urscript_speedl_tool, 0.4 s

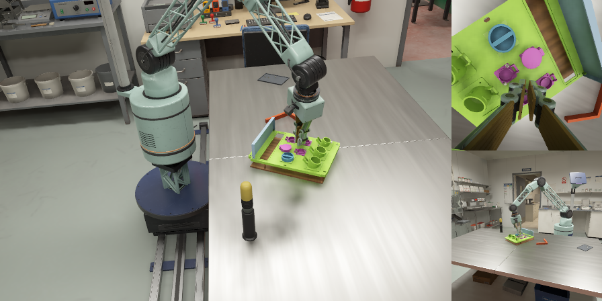R 217 873 1300, -2 96 28, -38 -27 88, 6. Base. Camera 1708, -5 57 82, 100 9 0

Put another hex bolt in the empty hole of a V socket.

speedl(in_tool([-0.003, -0.002, 0.007, 0.00, 0.00, 0.00]), a=5)
rq_move(255)
set_base([0.000, 0.000, 0.000])
